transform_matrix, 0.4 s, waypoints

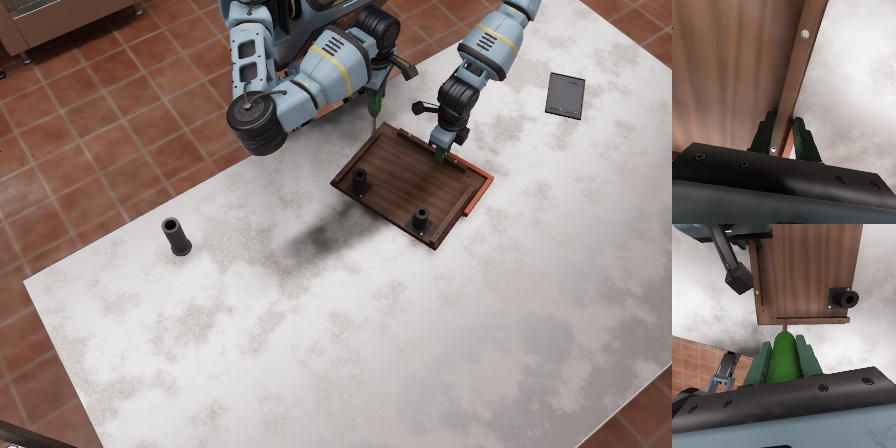R 348 -110 947, 5 5 -100, 49 -87 -2, 33. L 484 6 793, 1 0 -100, -31 95 -1, 26. Base. Camera 1006 -717 1961, -39 29 -88, 59 81 1
right matrix: 0.872 0.487 0.048 0.348 0.485 -0.873 0.052 -0.110 0.067 -0.022 -0.998 0.947; gripper: 0.033
left matrix: -0.950 -0.313 0.013 0.484 -0.313 0.950 -0.004 0.006 -0.011 -0.007 -1.000 0.793; gripper: 0.026
base: 0.000 0.000 0.000

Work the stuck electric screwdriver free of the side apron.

right matrix: 0.872 0.486 0.058 0.351 0.483 -0.873 0.065 -0.110 0.082 -0.029 -0.996 0.948; gripper: 0.000
left matrix: -0.946 -0.326 0.002 0.483 -0.326 0.945 -0.019 0.004 0.004 -0.018 -1.000 0.822
